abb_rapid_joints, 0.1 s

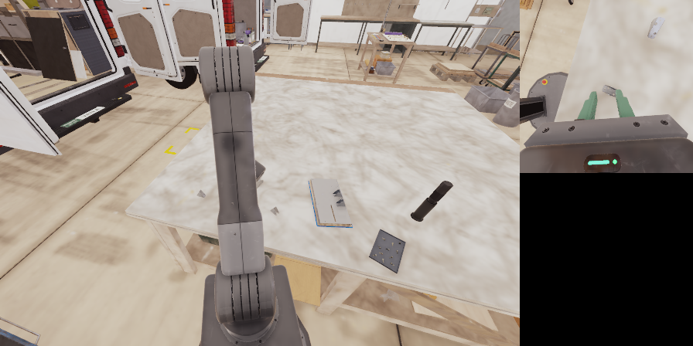R joints 1 44 104 43 39 56, 441 42 55, 3 43 -90, 100 -5 1, 34. Torso joints 449. Base. Camera -86 -11 736, 73 -10 -68, -13 -99 0
MoveAbsJ [1.2,44.0,103.7,43.2,39.4,55.9], vmax, fine, tool0;
g_MoveTo 33.9;
Set_torso [448.5];
Set_base [0.0,0.0,0.0];

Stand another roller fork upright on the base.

MoveAbsJ [-3.8,43.7,102.6,30.8,40.2,57.1], vmax, fine, tool0;
Set_base [0.1,0.2,0.0];
